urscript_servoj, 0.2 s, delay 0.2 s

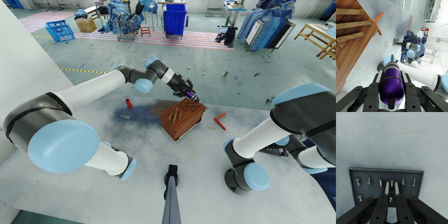R joints -69 3 142 144 90 -66, 313 -693 28, 0 1 -100, 5 100 1, 9. L joints 18 -4 106 115 35 25, 411 -46 390, -14 -81 -56, 8 -58 81, 36. Camera -87 11 856, 60 9 -80, 15 -99 0
servoj([-1.1987, 0.0448, 2.4765, 2.5183, 1.5711, -1.1451]) # right
rq_move(229) # right
servoj([0.3224, -0.0701, 1.8569, 2.0022, 0.6135, 0.4353]) # left
rq_move(149) # left

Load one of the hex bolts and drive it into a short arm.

servoj([-1.1987, 0.0479, 2.4775, 2.5224, 1.5710, -1.1451]) # right
rq_move(233) # right
servoj([0.3201, -0.0715, 1.8604, 2.0069, 0.6063, 0.4342]) # left
rq_move(178) # left
